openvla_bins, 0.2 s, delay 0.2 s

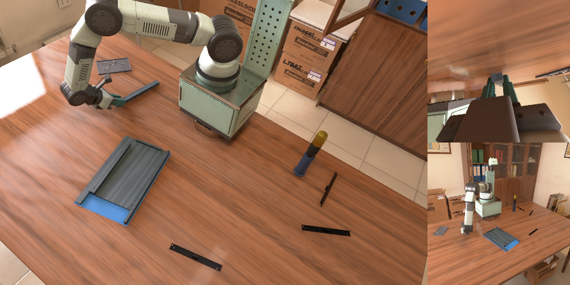R -390 -174 1252, 42 0 91, -73 -58 34, 21. Camera 1703, 12 -62 -78

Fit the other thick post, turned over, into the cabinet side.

132 112 102 109 110 135 0
